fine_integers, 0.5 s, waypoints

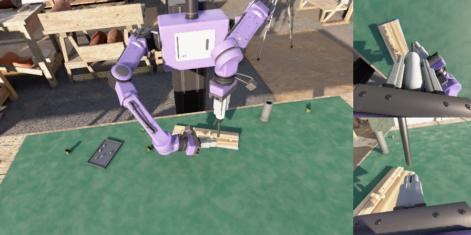R 578 -5 80, -9 95 -29, 99 11 6, 2. L 578 17 261, 0 0 -100, 68 -73 0, 32. Base. Camera 1143 -174 779, -73 4 -68, 11 99 -7
57849,-505,7952,-13072,-15177,-10373,156,57772,1672,26068,-29206,-11501,60,3176,0,0,0

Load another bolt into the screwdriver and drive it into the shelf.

58096,682,7965,-13217,-14428,-10235,0,57675,1626,26215,-29206,-11499,60,2178,1,-1,11
